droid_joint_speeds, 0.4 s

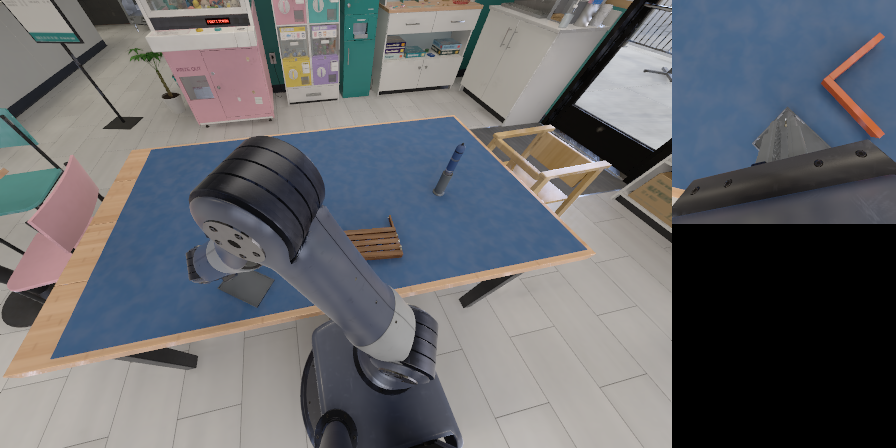R joints -59 39 98 -42 28 70, 380 389 69, 46 14 -88, 40 -91 6, 12. Torso joints 430. Base. Camera 13 140 687, 59 -12 -80, -20 -98 0

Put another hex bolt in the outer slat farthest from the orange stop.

[0.01, 0.17, 0.17, -1.09, -0.54, 0.85, 0.89, 0.000, 0.000, 0.000, 0.000]
